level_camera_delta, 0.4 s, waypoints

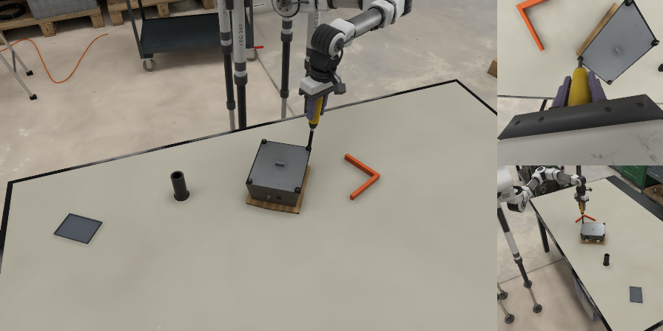R 164 724 908, -6 100 -2, -79 -6 -61, 30. Base. Camera 954, -3 72 70, 100 4 0

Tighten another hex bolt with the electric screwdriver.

R507500502497500505490 B500500500
